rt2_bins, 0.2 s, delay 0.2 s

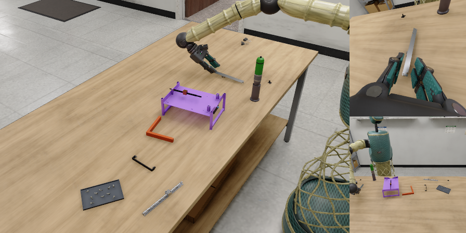R 834 -230 56, -72 -18 -68, 19 88 -43, 30. Base. Camera 351 1321 946, 34 -72 -61, -91 -41 -3

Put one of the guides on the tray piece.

0 128 128 126 129 129 127 187 128 128 128
